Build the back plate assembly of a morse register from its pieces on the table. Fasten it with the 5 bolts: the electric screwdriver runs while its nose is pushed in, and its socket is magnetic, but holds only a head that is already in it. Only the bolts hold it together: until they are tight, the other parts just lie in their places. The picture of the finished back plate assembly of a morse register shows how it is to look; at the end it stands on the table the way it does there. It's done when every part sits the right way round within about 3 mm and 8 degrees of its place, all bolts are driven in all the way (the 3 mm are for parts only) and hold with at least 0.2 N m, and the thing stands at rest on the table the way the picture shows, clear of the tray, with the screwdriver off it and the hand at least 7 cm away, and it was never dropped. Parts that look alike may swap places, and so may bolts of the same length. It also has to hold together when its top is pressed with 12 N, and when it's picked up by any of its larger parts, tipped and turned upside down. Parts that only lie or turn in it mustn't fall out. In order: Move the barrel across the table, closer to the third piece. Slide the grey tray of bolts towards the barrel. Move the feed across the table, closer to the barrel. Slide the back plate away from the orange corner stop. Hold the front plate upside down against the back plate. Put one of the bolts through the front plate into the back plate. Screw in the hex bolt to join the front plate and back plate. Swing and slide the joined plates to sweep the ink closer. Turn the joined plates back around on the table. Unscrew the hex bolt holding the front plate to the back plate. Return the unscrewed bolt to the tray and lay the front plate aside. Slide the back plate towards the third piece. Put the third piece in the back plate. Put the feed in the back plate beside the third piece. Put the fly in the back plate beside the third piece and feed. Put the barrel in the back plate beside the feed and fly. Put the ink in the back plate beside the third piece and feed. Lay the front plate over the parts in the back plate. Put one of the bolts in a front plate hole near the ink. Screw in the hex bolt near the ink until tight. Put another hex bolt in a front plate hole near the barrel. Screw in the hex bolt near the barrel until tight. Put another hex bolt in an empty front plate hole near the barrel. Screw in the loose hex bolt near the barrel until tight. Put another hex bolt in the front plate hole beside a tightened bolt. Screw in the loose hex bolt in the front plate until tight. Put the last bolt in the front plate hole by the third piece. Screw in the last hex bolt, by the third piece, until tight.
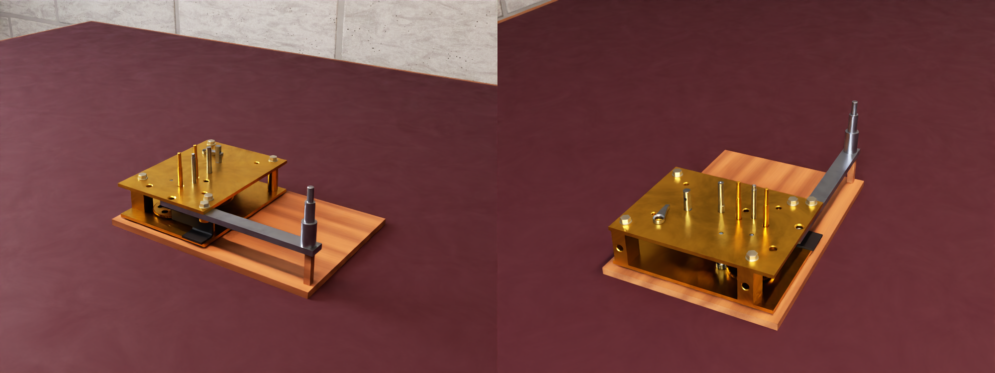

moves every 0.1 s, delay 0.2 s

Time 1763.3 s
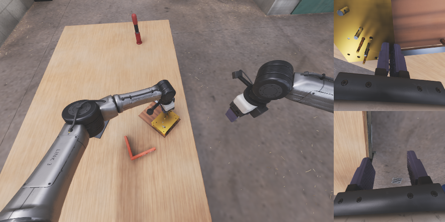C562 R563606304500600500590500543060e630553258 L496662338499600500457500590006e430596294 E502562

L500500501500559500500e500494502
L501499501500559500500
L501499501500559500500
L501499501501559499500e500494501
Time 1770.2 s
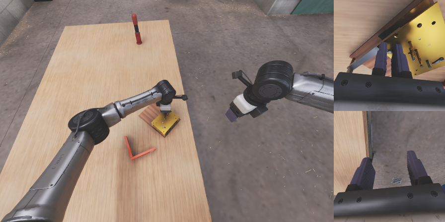C562 R563606304500600500590500543060e630553258 L496662339500600499503499400012e431605290 E502562

L500500500500500500505
hold
L500500500500500500505
L500500500500501500500
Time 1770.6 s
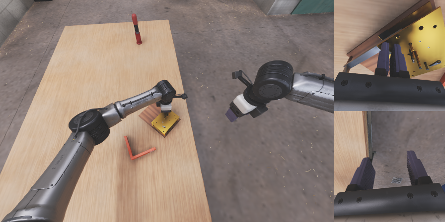C562 R563606304500600500590500543060e630553258 L496662339500600499506499400006e431605290 E502562

L500500500500518500500e499494502
L500500500500541500500
L500500501500554500500
L500500501500558500500
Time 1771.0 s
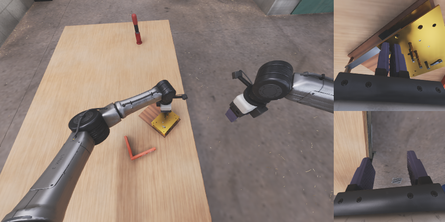C562 R563606304500600500590500543060e630553258 L496663339500600499496499400006e431604290 E502562

L500500501500559500500e499490504
L500500501500559500500
L500500501500559500500
L500500501501559500500e499491503
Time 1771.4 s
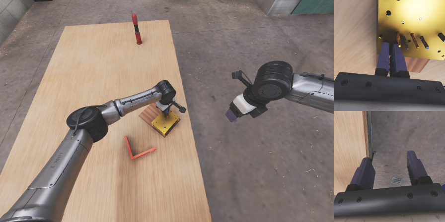C562 R563606304500600500590500543060e630553258 L497663338500600499424499436006e431601292 E502562

L500500501501559500500
L500500502500559500500
L501500502500559500500
L501500501500559500500e500492503
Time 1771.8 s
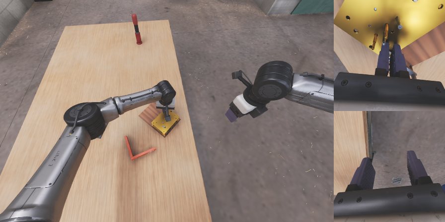C562 R563606304500600500590500543060e630553258 L496663338499600500401499517006e431598293 E502562

L501499501500559499500
L501499501500559499500
L501499501501559500500
L501500500501559500500e501492502
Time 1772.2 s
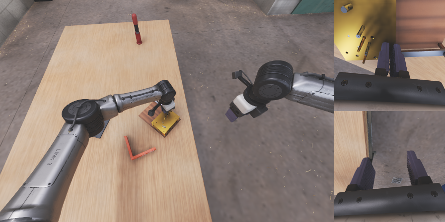C562 R563606304500600500590500543060e630553258 L496662337499600500450500587006e431595294 E502562

L501500500500559500500
L501499500500559500500
L501499500500559500500
L501499500500559499500e501494502
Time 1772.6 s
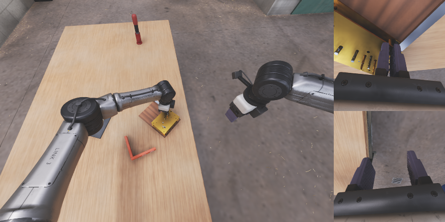C562 R563606304500600500590500543060e630553258 L495663338499600501534500594006e431593294 E502562

L501499500499559500500
L501499500500559500500
L501499500500559500500
L500499500500558500514e500495502
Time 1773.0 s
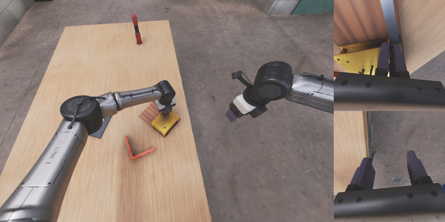C562 R563606304500600500590500543060e630553258 L495663338500600500594500534006e431591295 E502562

L500499500500541500506
L500499500500518500500
hold
hold
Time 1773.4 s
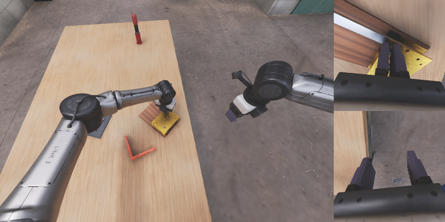C562 R563606304500600500590500543060e630553258 L495663339500600500591500459008e432589296 E502562

L500500499500500500496
hold
hold
hold
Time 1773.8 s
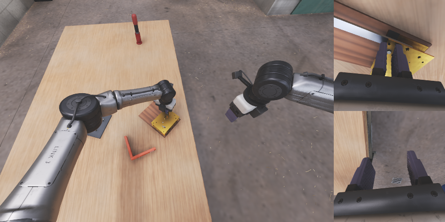C562 R563606304500600500590500543060e630553258 L496662339500600500589500455012e431589296 E502562

L500500500500500500497
hold
hold
hold
hold
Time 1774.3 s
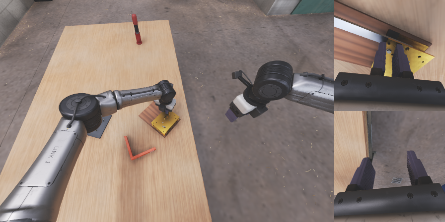C562 R563606304500600500590500543060e630553258 L495662338500600500589500455013e431589296 E502562

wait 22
L500500500500499500500
L500501500500484499500
L500501500500462499500
L500501500499449500500e500502499
L500500500500446500500
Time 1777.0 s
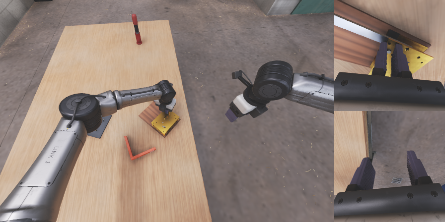C562 R563606304500600500590500543060e630553258 L495663338501600500593500464012e431590295 E502562

L500500501500446500500
L500500500500446500500
L500500500500446500500e501502499
L500500499500445500500
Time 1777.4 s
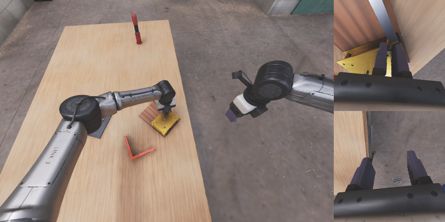C562 R563606304500600500590500543060e630553258 L495663338501600501592499539012e431591295 E502562

L500500500500445500500
L500501500500446500500e500504500
L500501500500446500500
L500500500500446500500
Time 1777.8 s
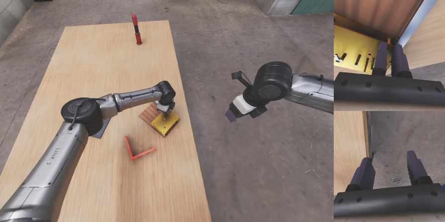C562 R563607304500600500590500543060e630553258 L496663338500600501535499594012e431594294 E502562

L500499500499446500500
L500500500500445500500e500503499
L500500500500445500500
L500500501500446500500
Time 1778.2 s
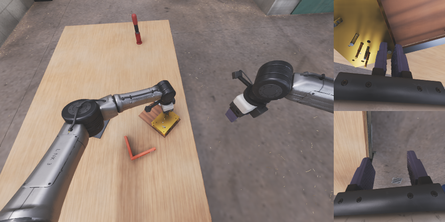C562 R563606304500600500590500543060e630553258 L496663338499600500457499590012e431595294 E502562

L500500501500446500500
L500500500500446500500e500504498
L500500499500446500500
L500500500500446500500
